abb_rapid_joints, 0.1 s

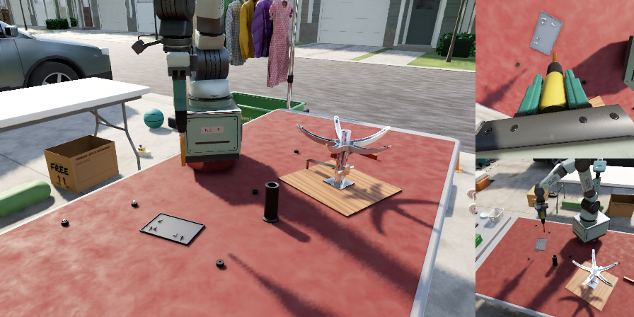R joints 82 13 -28 115 8 53 -115, -116 -407 339, 0 -1 -100, -1 100 -1, 34. Camera -134 -1239 548, 18 90 -40, 98 -19 1
MoveAbsJ [82.4,13.4,-28.3,115.4,8.1,52.7,-115.3], vmax, fine, tool0;
g_MoveTo 34.2;

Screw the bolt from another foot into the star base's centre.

MoveAbsJ [87.6,14.7,-30.6,118.3,10.1,49.0,-119.2], vmax, fine, tool0;
g_MoveTo 0.0;
